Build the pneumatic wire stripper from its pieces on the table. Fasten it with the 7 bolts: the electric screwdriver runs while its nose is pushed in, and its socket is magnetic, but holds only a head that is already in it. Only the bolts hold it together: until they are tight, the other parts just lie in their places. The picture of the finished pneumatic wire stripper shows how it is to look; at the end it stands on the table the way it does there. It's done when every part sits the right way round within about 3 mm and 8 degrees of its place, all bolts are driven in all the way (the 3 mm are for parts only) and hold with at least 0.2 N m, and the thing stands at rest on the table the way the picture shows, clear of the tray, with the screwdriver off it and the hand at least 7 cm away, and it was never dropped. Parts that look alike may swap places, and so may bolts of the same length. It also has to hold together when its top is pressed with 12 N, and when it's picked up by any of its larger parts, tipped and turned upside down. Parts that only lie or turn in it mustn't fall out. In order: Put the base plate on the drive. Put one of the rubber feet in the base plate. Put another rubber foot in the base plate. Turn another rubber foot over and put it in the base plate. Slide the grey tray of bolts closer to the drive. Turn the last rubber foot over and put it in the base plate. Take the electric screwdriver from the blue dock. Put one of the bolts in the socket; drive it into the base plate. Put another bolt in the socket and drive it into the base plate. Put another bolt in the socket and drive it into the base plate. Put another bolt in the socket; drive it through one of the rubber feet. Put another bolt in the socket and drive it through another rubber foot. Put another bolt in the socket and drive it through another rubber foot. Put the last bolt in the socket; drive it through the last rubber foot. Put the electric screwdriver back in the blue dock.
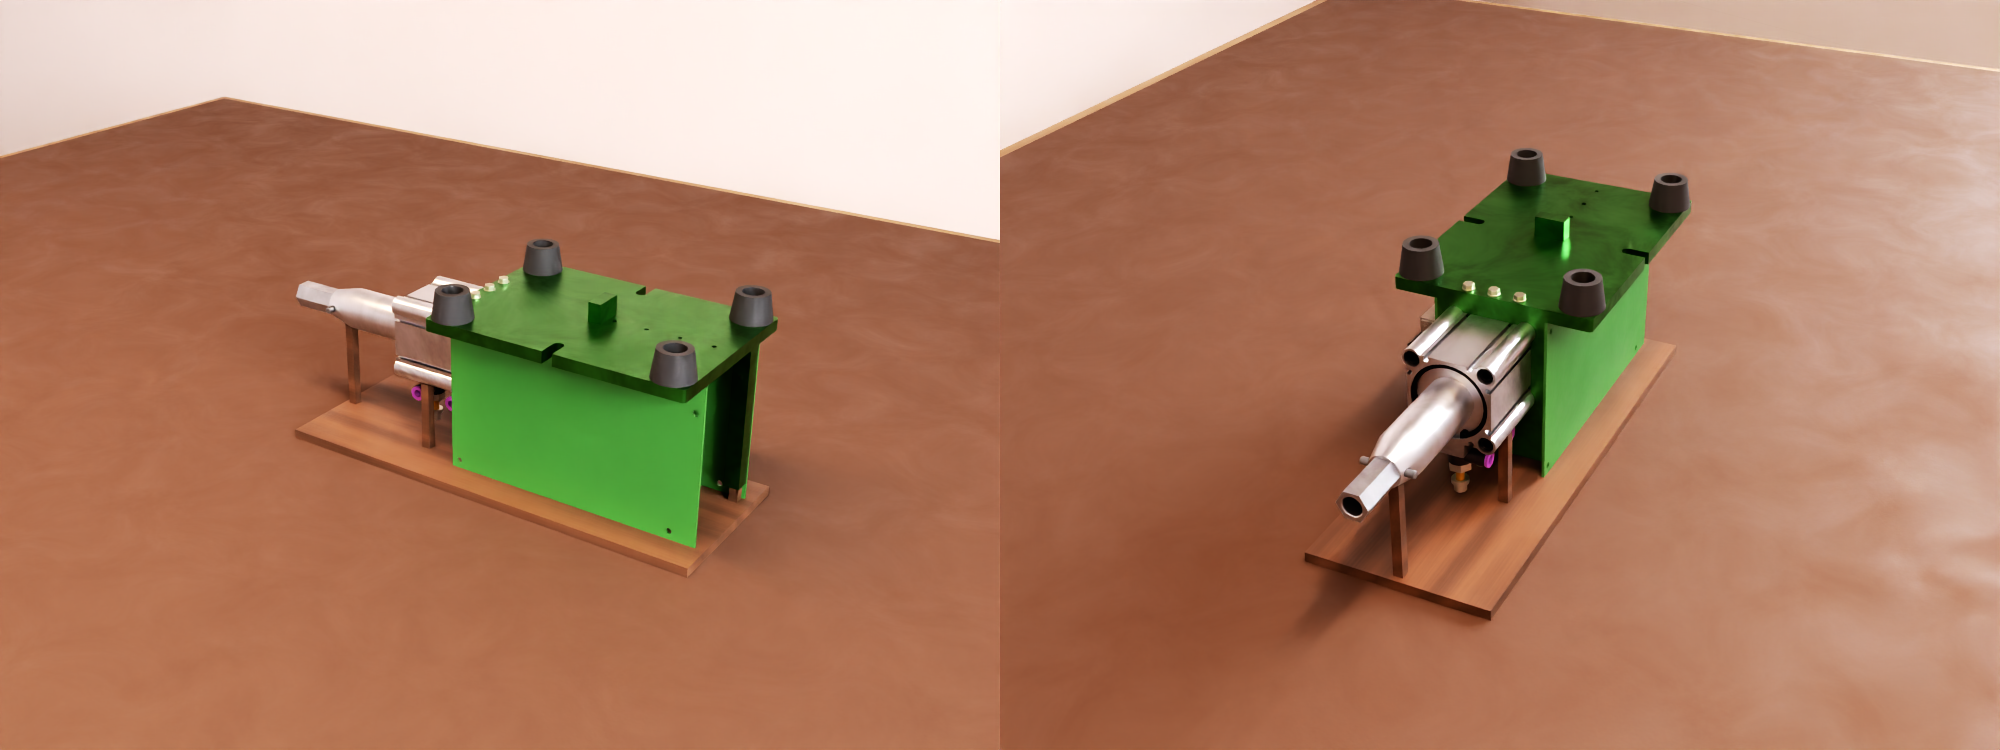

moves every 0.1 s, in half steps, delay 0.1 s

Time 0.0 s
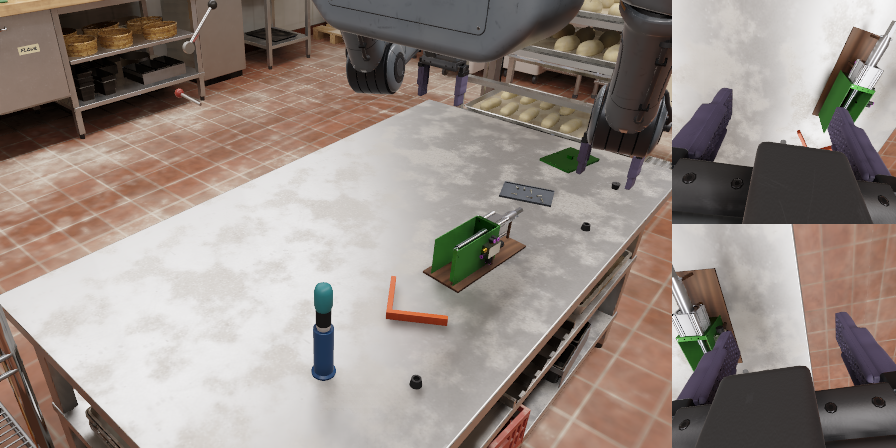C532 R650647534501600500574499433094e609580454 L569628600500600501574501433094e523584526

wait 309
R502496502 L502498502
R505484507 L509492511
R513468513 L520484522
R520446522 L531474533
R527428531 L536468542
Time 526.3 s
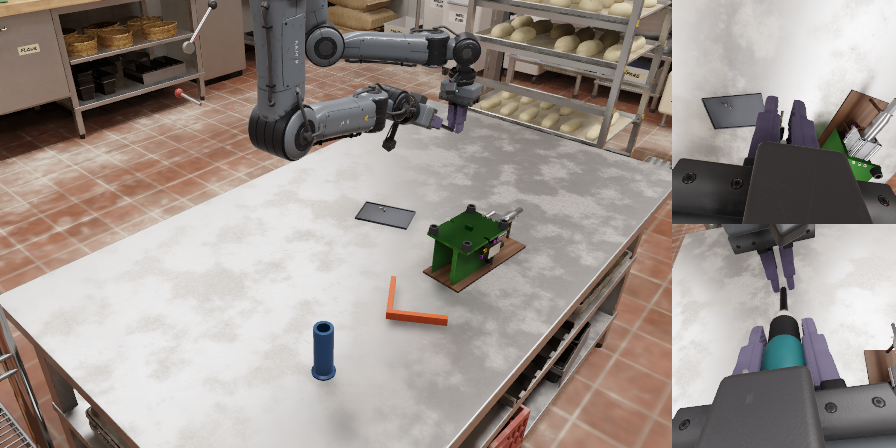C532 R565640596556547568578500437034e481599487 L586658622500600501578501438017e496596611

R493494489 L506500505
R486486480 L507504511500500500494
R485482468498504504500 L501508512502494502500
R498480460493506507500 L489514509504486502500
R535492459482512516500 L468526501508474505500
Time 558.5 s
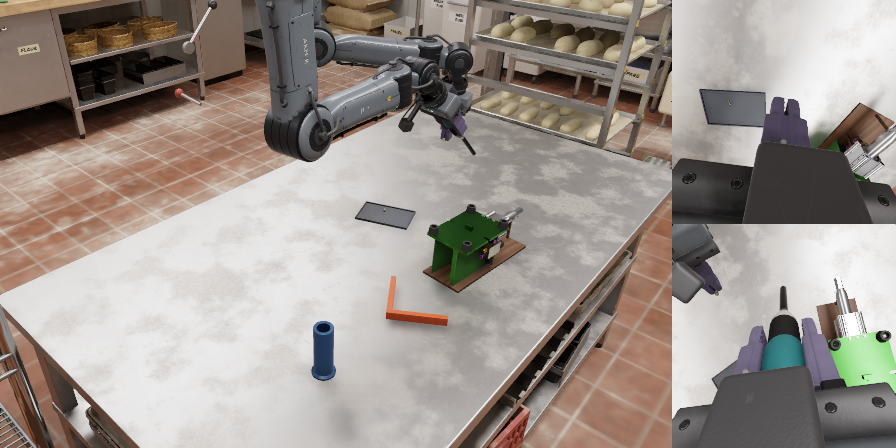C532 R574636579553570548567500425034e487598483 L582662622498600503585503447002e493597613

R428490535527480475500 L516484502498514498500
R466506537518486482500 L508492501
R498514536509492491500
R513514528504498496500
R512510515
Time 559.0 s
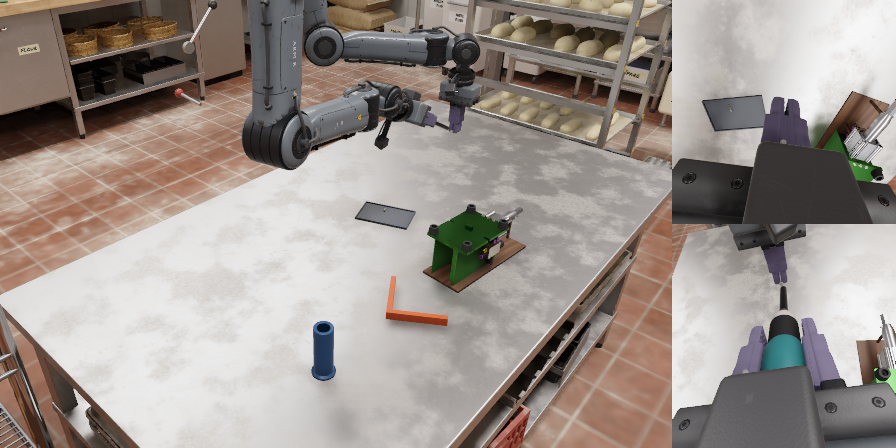C532 R560636589556547568578500437034e481598477 L586658622500600502578501437002e496596612

hold
L500500500498500500500
R500498500
hold
hold
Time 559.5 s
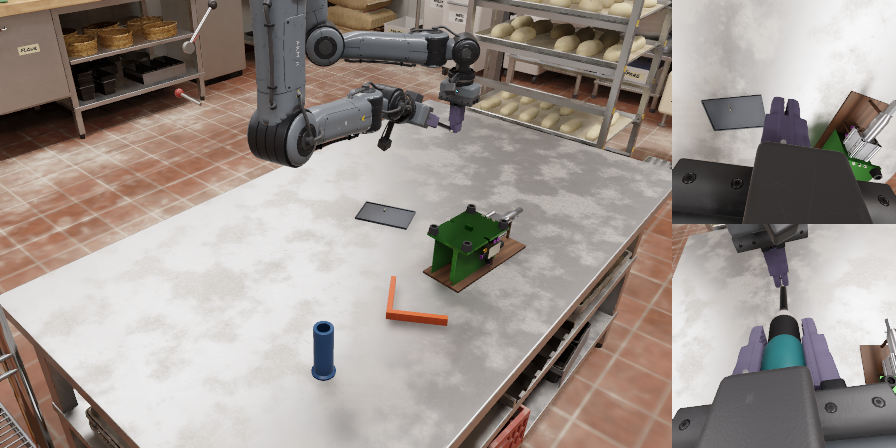C532 R562637591556546569578500437034e482598479 L586658622500600501578500438002e496596612

hold
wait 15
R504504504
R507510513
R510512517 L500500500
R508512515
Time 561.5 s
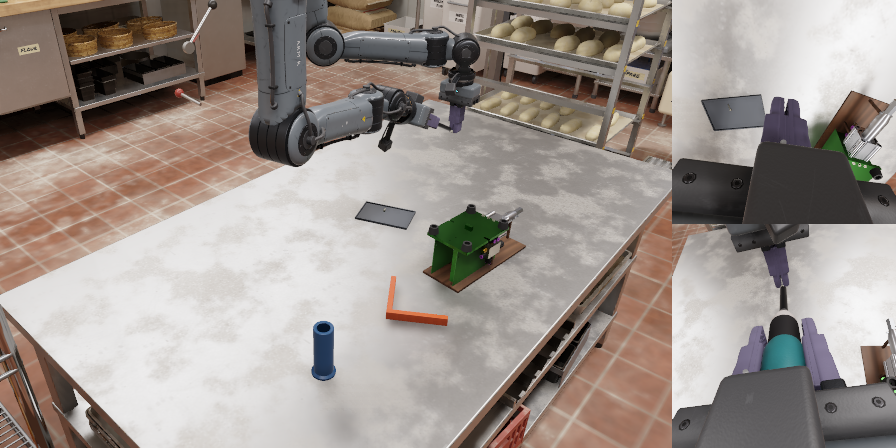C532 R562638593556546569578500437034e483598480 L586658622500600501578500438002e496596612

R505508509
hold
R500500500
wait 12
R502500500
R502500502
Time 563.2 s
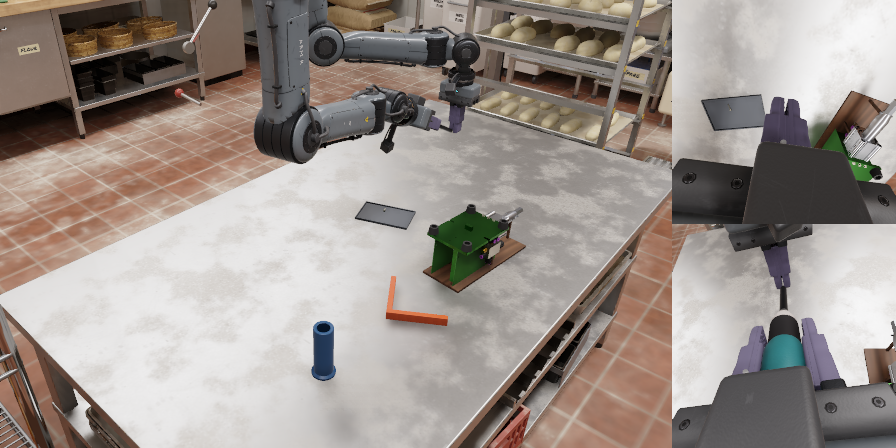C532 R564640595556546569578500437034e484598483 L586659622500600501578500438002e496596612

R504502504
R505502507
R507500509
R509500511
R511502511
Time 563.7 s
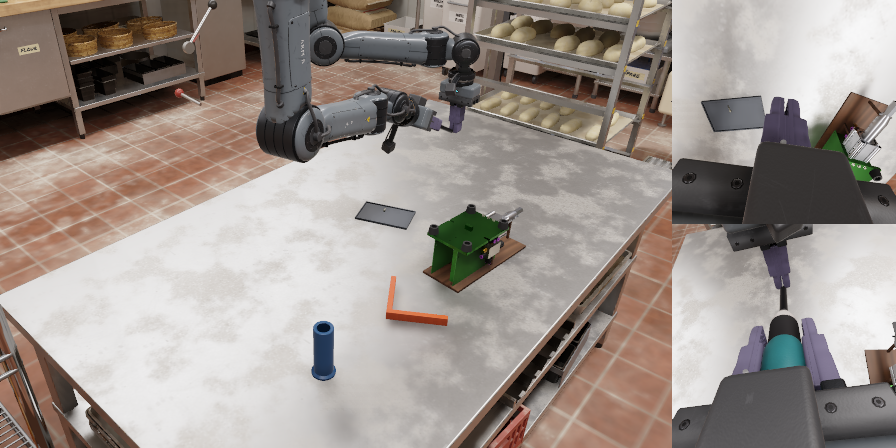C532 R565641596556547568578500437034e485599485 L586659623501600501578500438002e496596612

R511502511 L498498496
hold
hold
R502498500
R500496498
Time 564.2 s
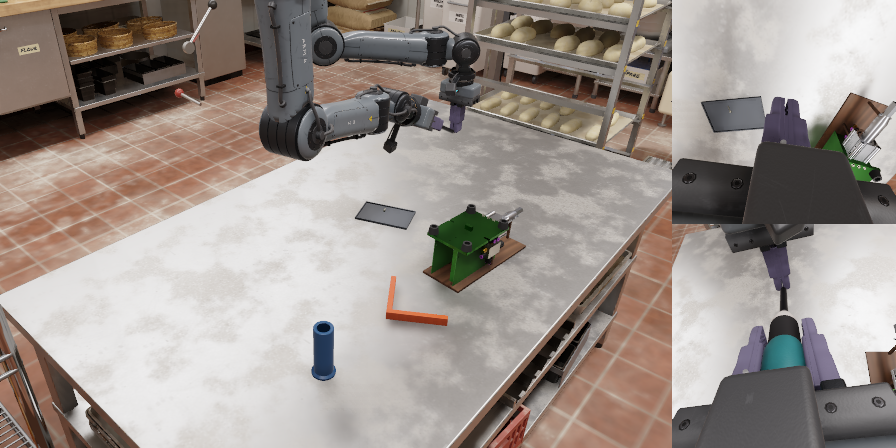C532 R565642597556547568578500437034e486598486 L586658623501600501578500438001e496596612

R498496498
R496496498
hold
hold
hold
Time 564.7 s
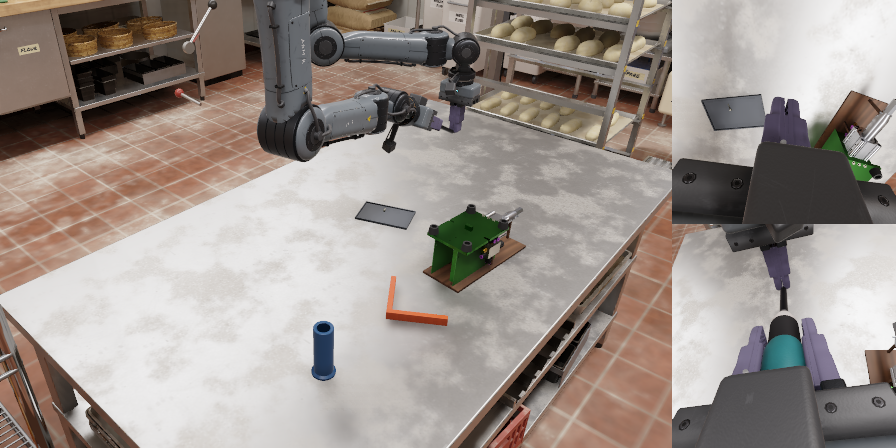C532 R565641597556547568577500437034e485599485 L586658622500600501578500438001e496596612

R500498500
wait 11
L500502500500500500514
hold
hold
hold
hold
hold
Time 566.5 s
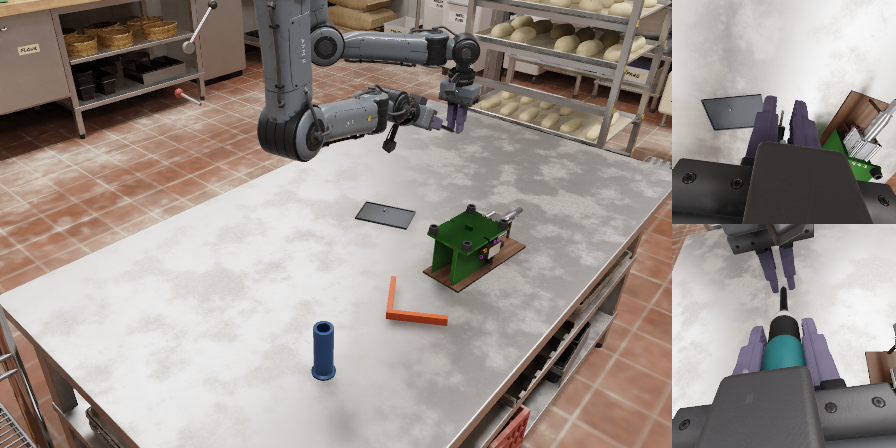C532 R565641597556546569578500437034e485599485 L586659622500600501578500438016e496596612

R498500498 L502500502
R493494491 L505500507
R484486480 L511502513500500500494
R482480464497502506500 L501510510502498500500
R485480448493506513500 L485520504504494500500
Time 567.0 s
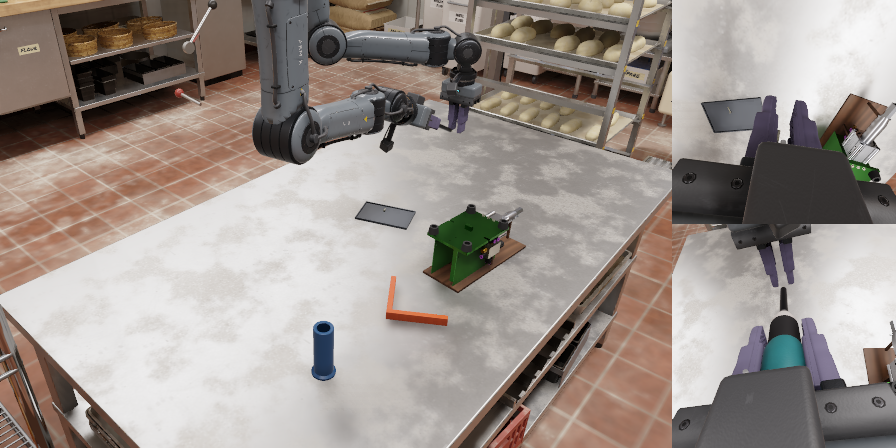C532 R562639593556547568577500437034e484598482 L587659624500600501578500438016e497596612

R503488436483512528500 L461536492506488499504
R520500426471520543500 L441548484506484497500
R525504416467526549500 L430558478508482497500
R520506410466530551500 L428562478510480497500
R512506403466532551500 L424564476509480495500e433502529
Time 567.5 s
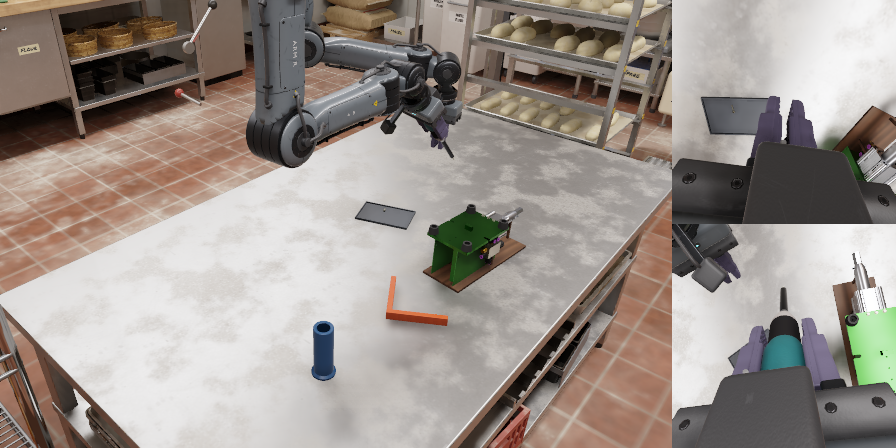C532 R565638573544578545564509424034e482598479 L573671621501600508586503449010e485598615

R505504400467534549500 L424562478509478495500
R495502399467534547500 L422562480509478495500
R489502396467532547500 L424560478509480495500
R486504410469528541500 L422560478509480495500
R487506432476522532500 L427558482509482495500
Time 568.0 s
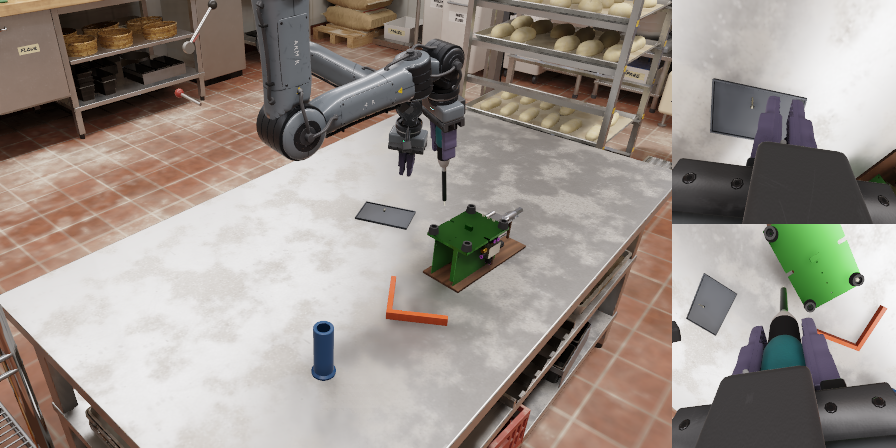C532 R564639546511599509534505406034e485599488 L552689615503599517595503468010e469597622

R492514461486512519500 L445558486507486495500
R498520486 L467558488502492496500
R500514498 L487546495500496498500
L498530500
R500498500500502500500 L502514500
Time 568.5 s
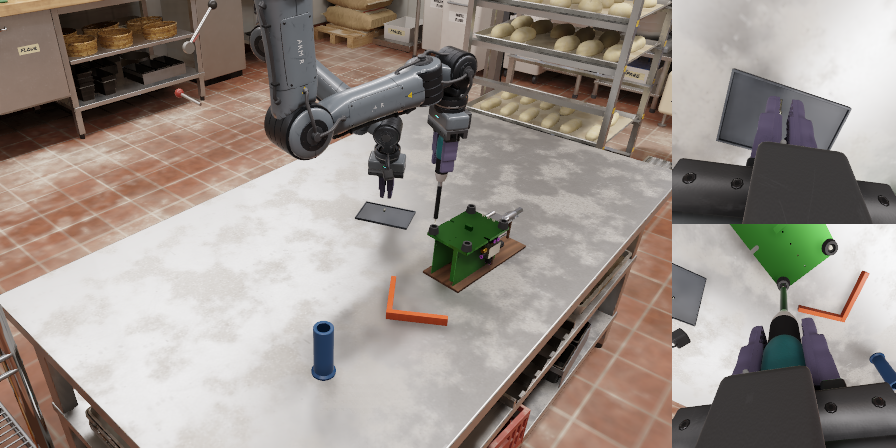C532 R562643539500600500526500404034e488598488 L541703612504598521597500477010e466597621

L500504498
hold
hold
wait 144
R500500500 L500502500
R498508500 L500512502
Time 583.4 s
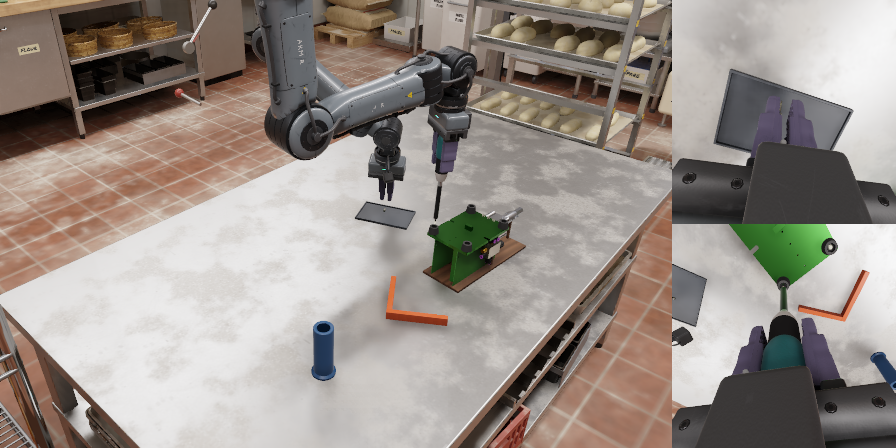C532 R562643539500600500526500403034e488598488 L541704612505598521597500477010e467597620

R498514500 L500524502
R498516500 L500528502
R500512498 L500526502
R500510500 L500520502
R500508500 L500514500500498500500
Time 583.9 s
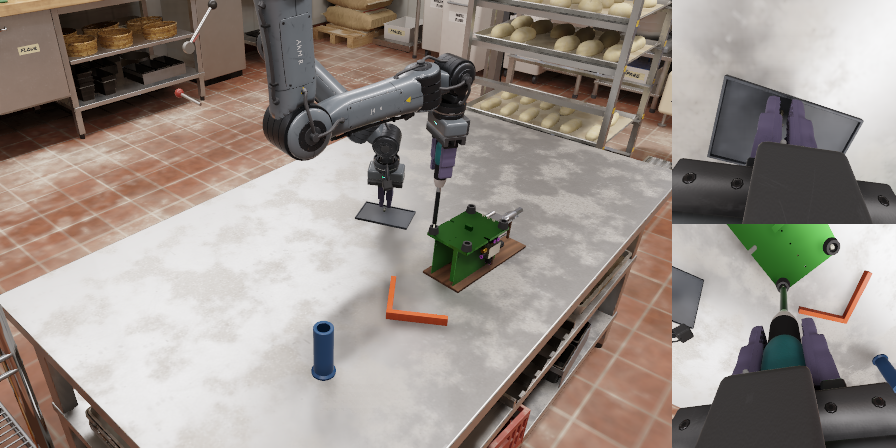C532 R562646539500600500526500403034e488598488 L541711612504598521597501477010e470598618

R500508500 L502510500
R500510500 L500508500
hold
hold
R500502500
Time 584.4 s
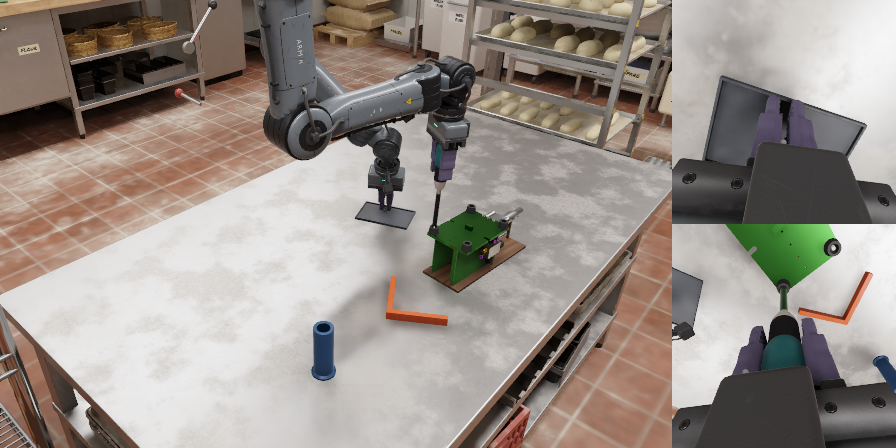C532 R562648539499600500526500403034e488598488 L541713612504598521598500478010e472598617

R502494502
hold
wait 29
R500500500
R500504500
R500508498
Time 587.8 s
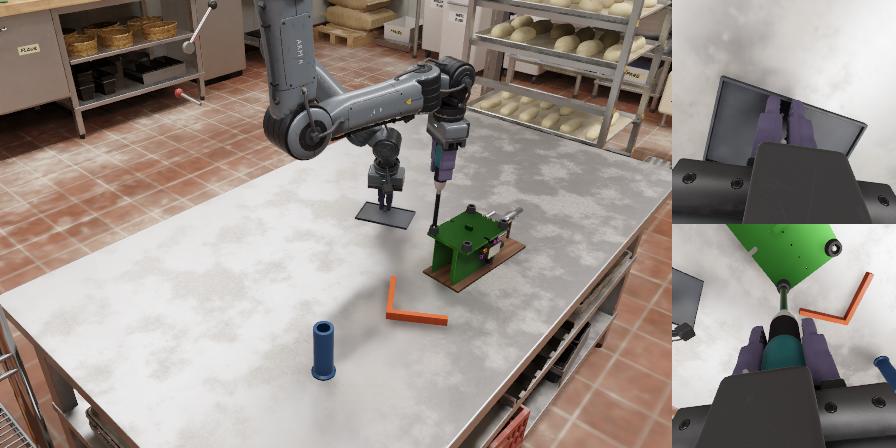C532 R562648539500600500526500403034e488598488 L541713612504598521598500478010e472598617

R498510498
R498510498
R498510500
R498508498
R496508498
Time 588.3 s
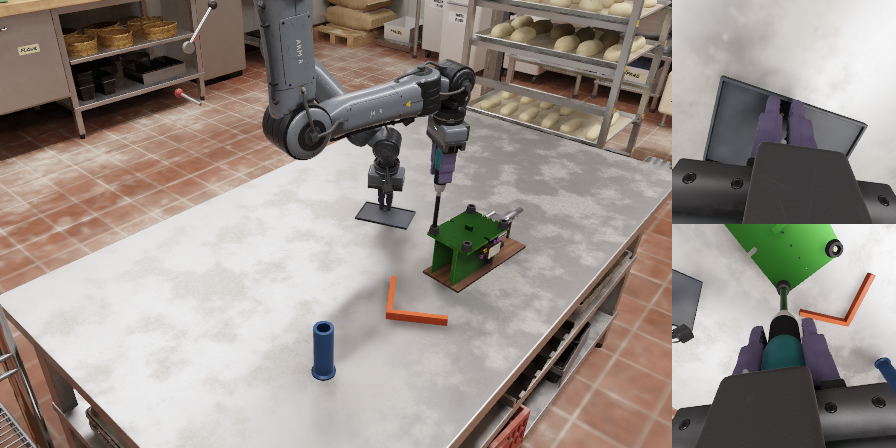C532 R562649539500600500525500403034e487598488 L541713612504598521598500478010e472598617

hold
hold
hold
hold
hold
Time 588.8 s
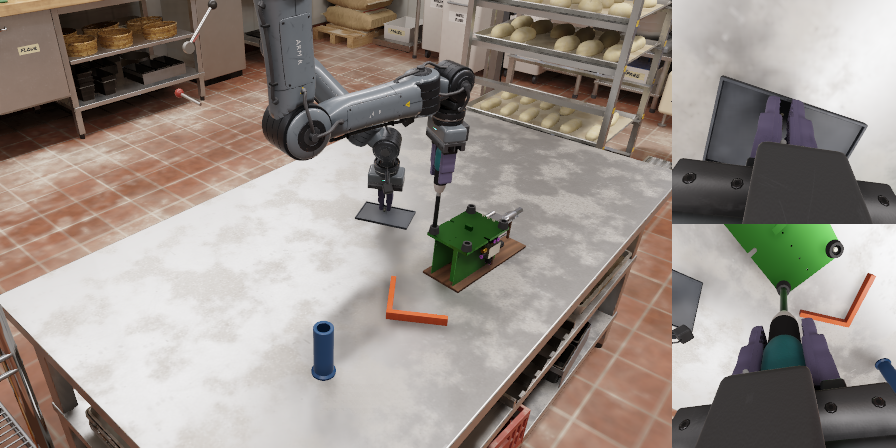C532 R562649539500600500526500403034e487598488 L541713612504598521598501478010e472598617

R496506498
hold
hold
R496506498
hold
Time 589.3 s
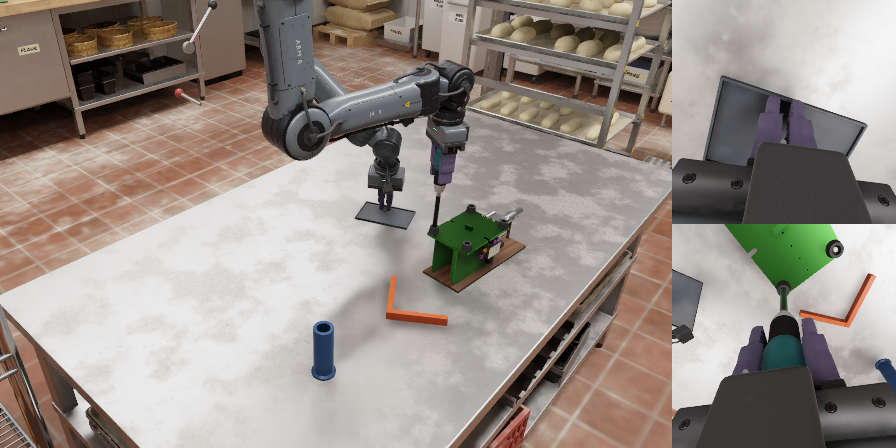C532 R562649539500600500526500403034e487599488 L541713612504598521598501478010e472598617

hold
R496508496
hold
hold
R496508496
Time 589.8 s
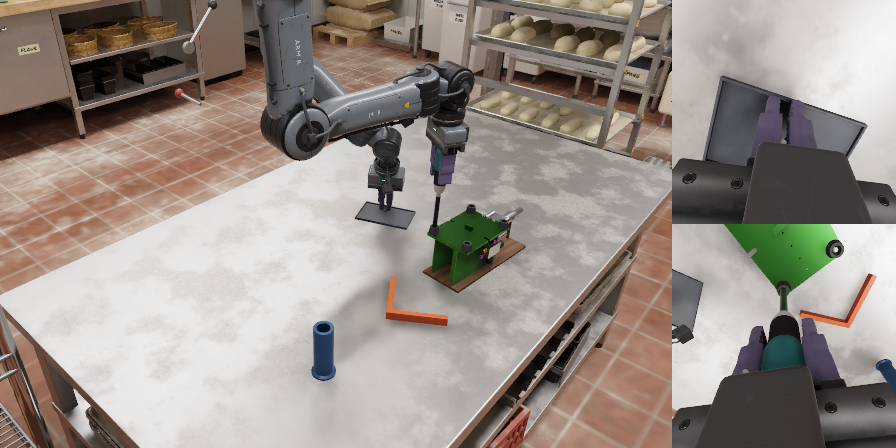C532 R562650539500600501526501403034e486599488 L541713612504598521598500478010e472598617

hold
R496508496
hold
R496508498
hold
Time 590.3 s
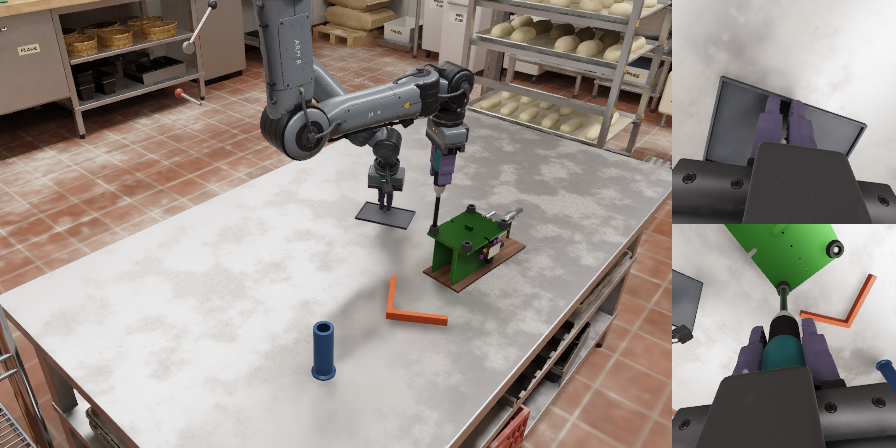C532 R562650539500600501526501403034e486599488 L541713612504598521598500478010e472598617

R494510499
hold
hold
R496506498
R496508498
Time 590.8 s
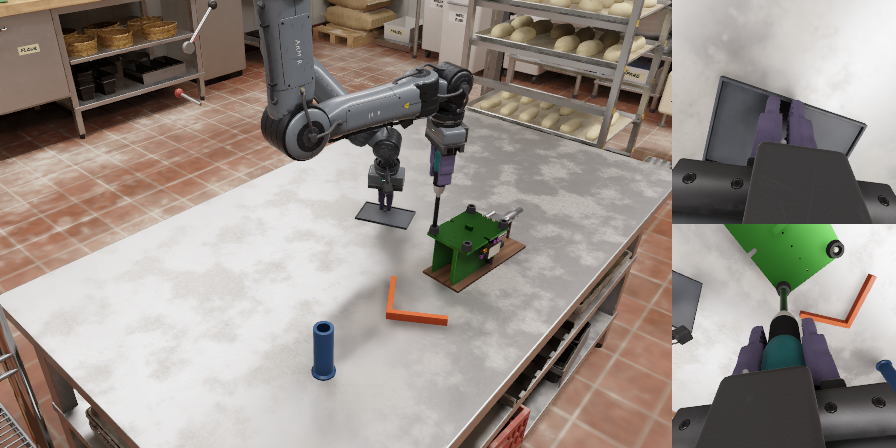C532 R562650539501600500526500403034e487599487 L541713612504598521598500478010e472598617

hold
hold
R496508496
hold
R496510498
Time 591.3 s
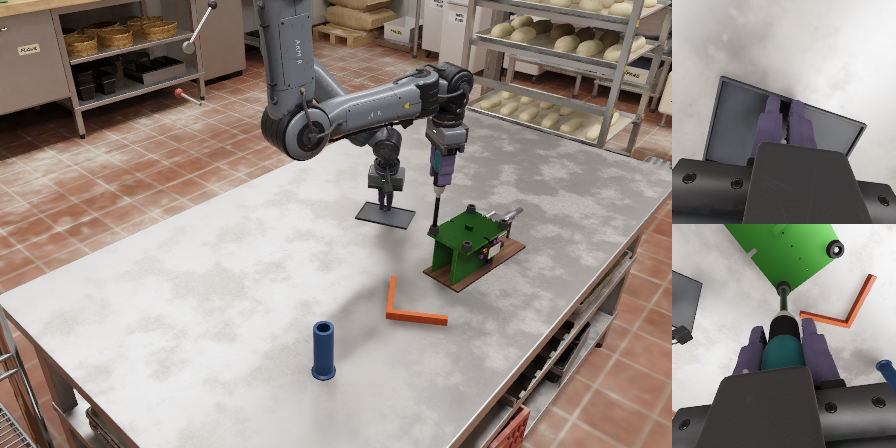C532 R562650539500600501526500403034e487599488 L541713612504598521598500478010e472598617

hold
hold
R496506498
hold
R496508498
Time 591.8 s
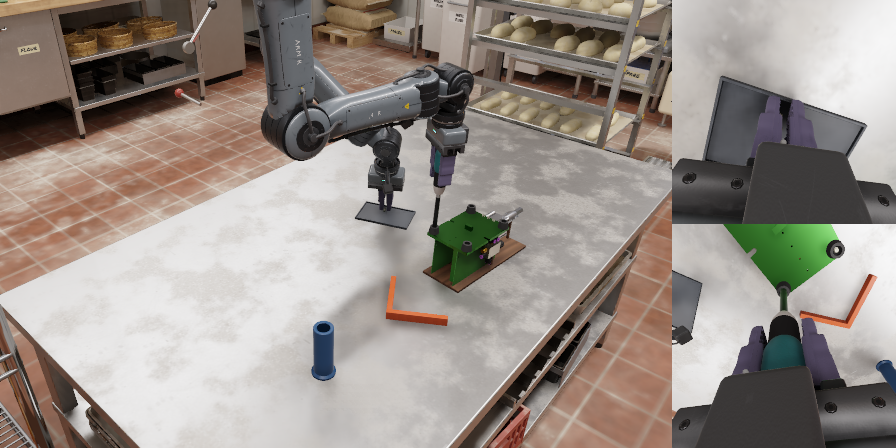C532 R562651539500600500526500403034e487599488 L541713612504598521598500478010e472598617

hold
hold
hold
hold
R496508498
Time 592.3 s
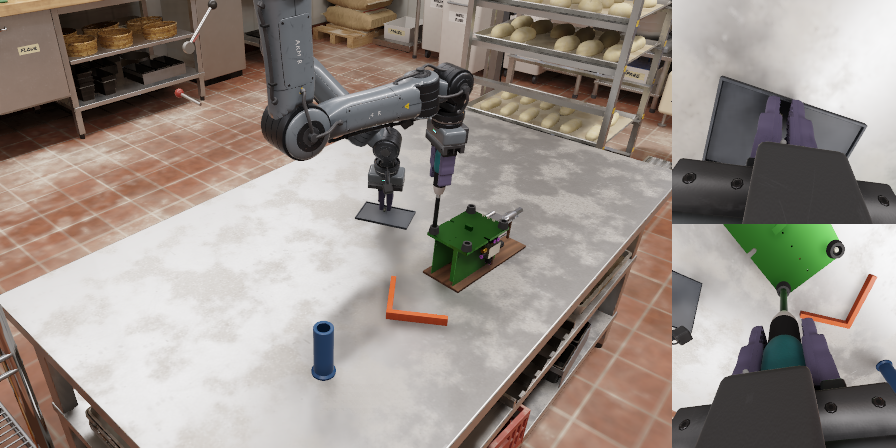C532 R562651539500600500526500403034e487599488 L541713612504598521598500478010e472598617

hold
hold
R496508498498500502500
R496508496
hold
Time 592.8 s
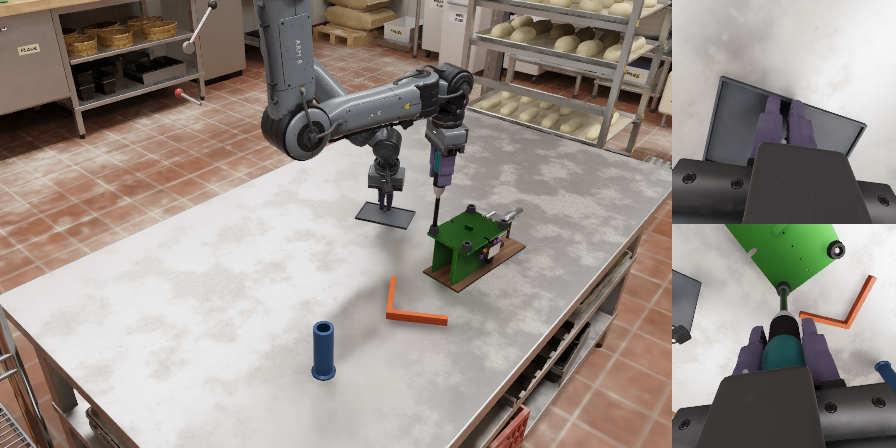C532 R562651539500600500526500404034e487599488 L541713612504598521598500478010e472598617

hold
hold
hold
R496510498
hold
hold
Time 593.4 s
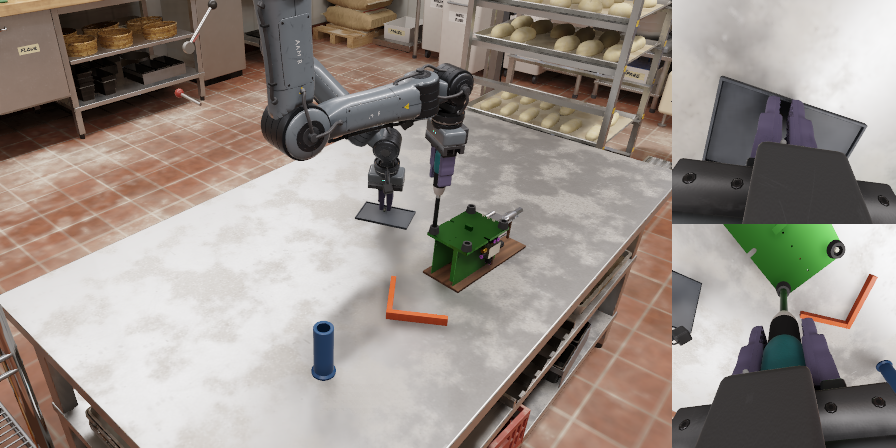C532 R562651539500600500526500403034e487599488 L541713612504598521598500478010e472598617

hold
hold
hold
R496508496
hold
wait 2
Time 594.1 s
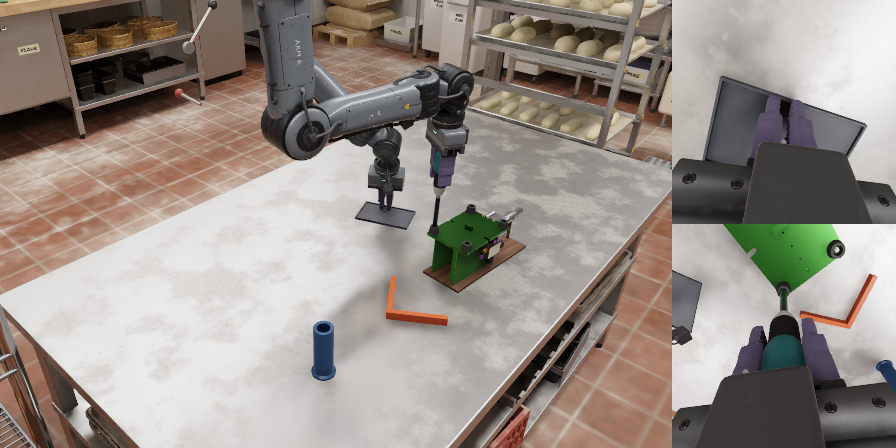C532 R562651539500600500526500403034e487599488 L541713612504598521598500478010e472598617

hold
hold
hold
hold
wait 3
L498498500
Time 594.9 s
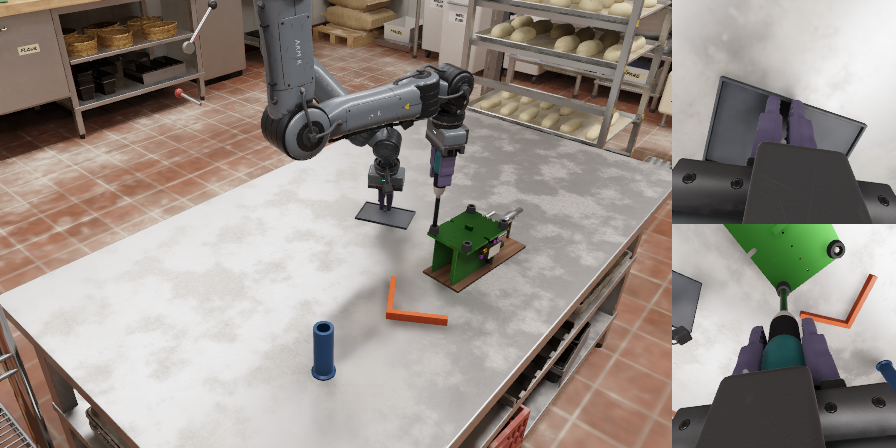C532 R562651539500600501526500403034e487599488 L541713612504598521598500478010e472598617

hold
L498500498
L498502498500500500490
hold
hold
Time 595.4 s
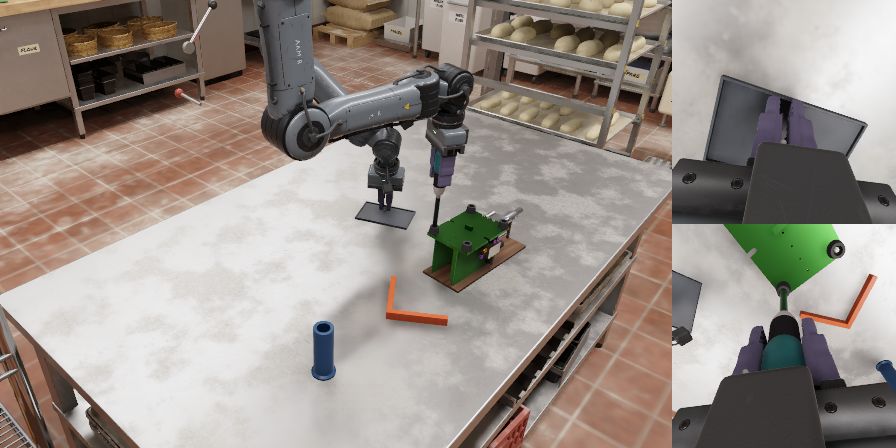C532 R562651539500600501526501403034e487599488 L541713612504598521598500478010e472598617

hold
hold
hold
hold
hold
hold
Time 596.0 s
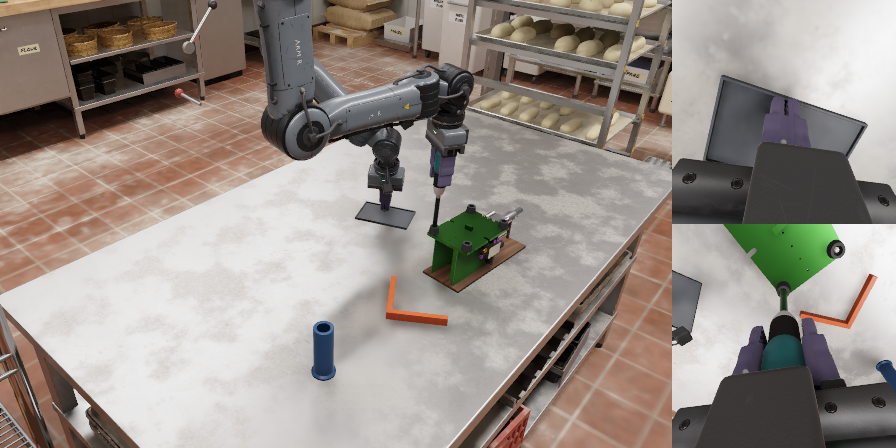C532 R562651539500600500526500403034e487599488 L541713612504598521598500478002e472598617

hold
hold
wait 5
R496506498 L500498498
R496498498 L498486498e493498513
R498488498 L500468500500502502500
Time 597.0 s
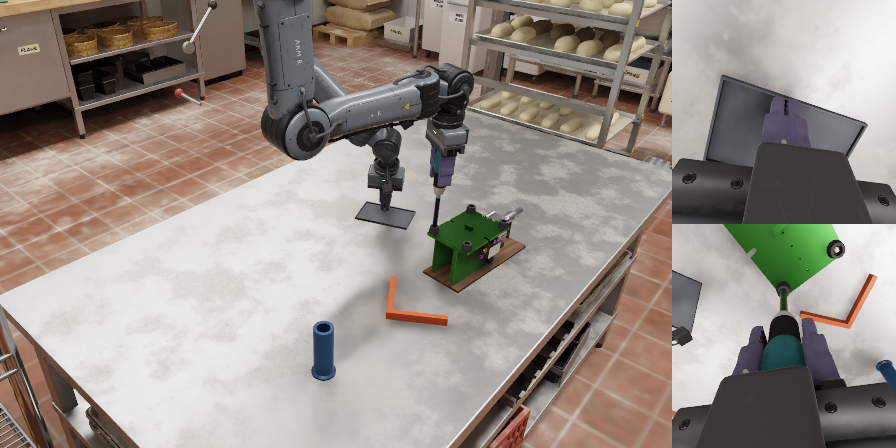C532 R562651539500600500526500403034e487599488 L541712612504598521598500478002e472598617

R498480500 L510450505500504502500
R500468502 L524438505498506502500
R503458512504496496500 L543434509496512504500
R503452530511492489500 L561434515493516505500
R504468561525482475500 L569434515491518505500
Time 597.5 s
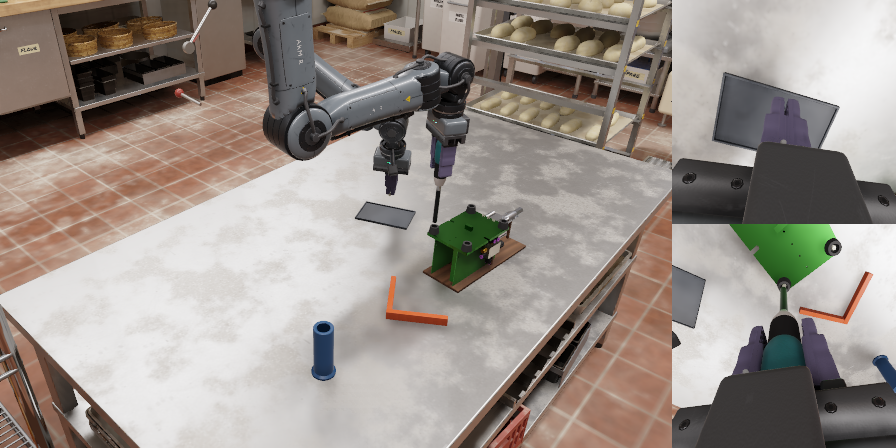C532 R562644540501600501527501404034e487598488 L546698613504598519596502472002e468597622

R507488589536474462500 L569436513491518505500
R501498599541470456500 L565436513491518505500
R501498599541470452500 L569432513492518503500
R496500592540472448500e441494484 L569432515492518503500
R489502583538474446500 L566432519493520505500
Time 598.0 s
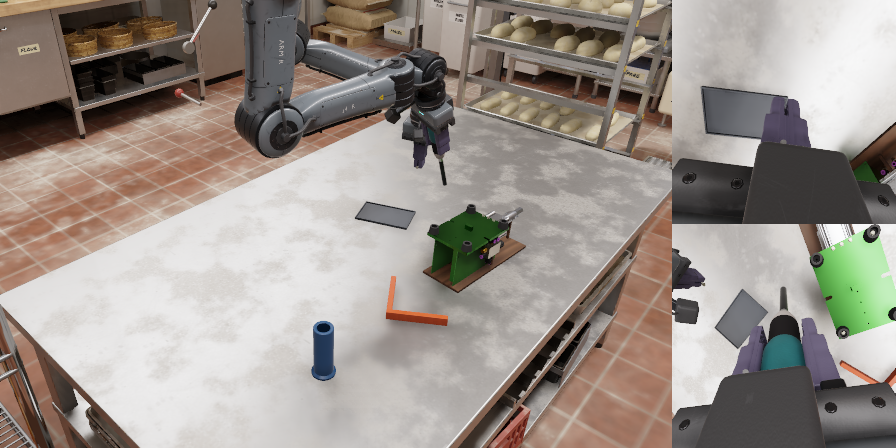C532 R563640562530589535551516416034e474598490 L565680617502599511590503456002e477598619

R482504571536478446500 L565434517494518503500
R477502562534480443500 L563438515492516503500
R473500547532482445500 L549450513494514503500
R474500535528486449500 L539458510496512502500
R490506535520490464500 L527470507496510502500
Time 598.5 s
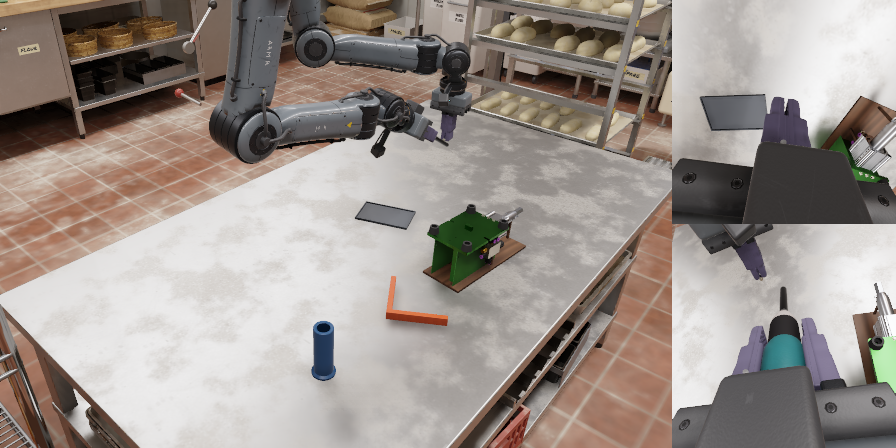C532 R559641581556549567574507433034e466597481 L582662621500600503581502441002e492597613

R510512537512496481500 L520480504
R520510534505498492500 L512490503500502500500
R516508524
R507506509 L498502500
hold
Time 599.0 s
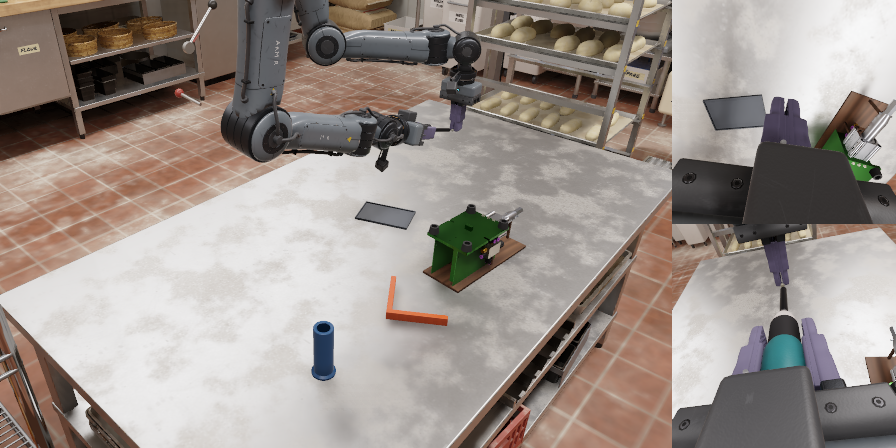C532 R560643590560531574578500437034e471598485 L586658622500600502578501437002e497596612

hold
hold
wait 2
R500500500500500498500
hold
hold
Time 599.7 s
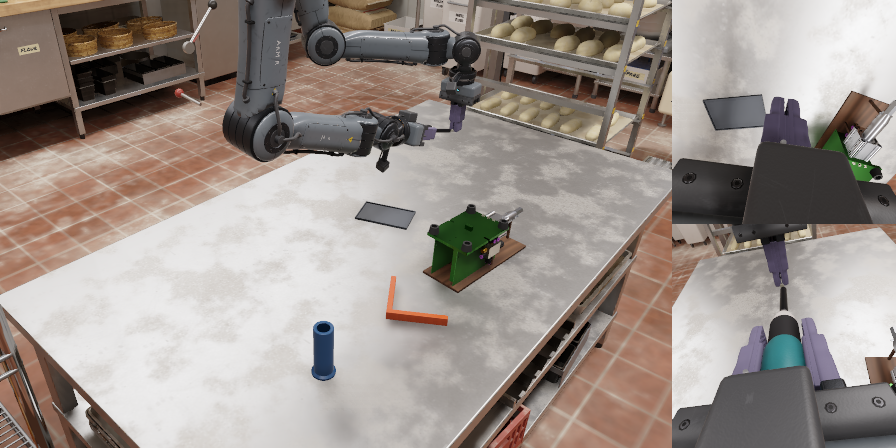C532 R560644590560531574578499437034e471598485 L586658622500600502578501437002e497596612

hold
R500498500
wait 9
R502500502
R505502509
R508504517
R508504519
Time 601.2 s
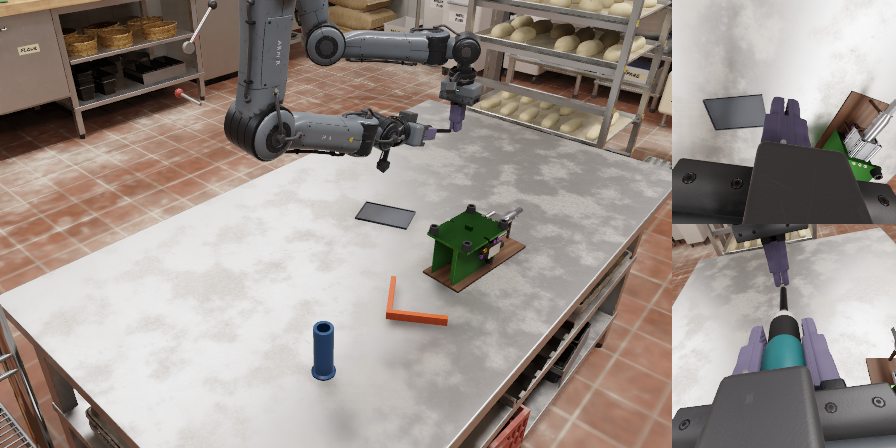C532 R561644591560531574578499437034e472598486 L586658622500600502578501437002e497596612

R507504513
R503500506
R502500502 L500498500
hold
L500500500
